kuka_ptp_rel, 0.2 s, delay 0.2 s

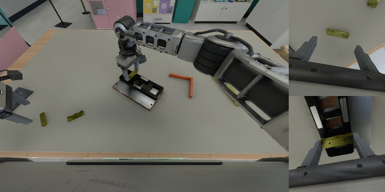R joints 78 -4 -83 58 -105 90 7, 493 64 71, 0 0 -100, -82 57 0, 69. L joints 117 106 -122 119 -99 88 -39, 278 455 83, 0 0 -100, -82 -58 0, 86. Torso joints 350. Base. Head 0 57. Camera 110 0 450, 55 0 -84, 0 -100 0

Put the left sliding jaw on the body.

R: PTP_REL {A1 -0.28, A2 0.05, A3 -0.17, A4 -0.07, A5 -0.15, A6 -0.30, A7 -0.09}
R: GRIP(58.0)
